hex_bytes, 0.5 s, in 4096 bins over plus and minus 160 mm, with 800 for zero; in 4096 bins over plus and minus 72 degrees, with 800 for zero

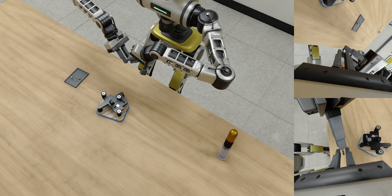R -71 1050 1011, 49 78 -38, -60 0 -80, 16. L -51 1036 995, -57 71 42, -74 -66 13, 11. Base. Camera 1228, 2 80 60, 100 -2 0

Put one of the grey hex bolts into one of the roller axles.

79E8127587FE7F97FFD678157FC804800800800FFF800800800
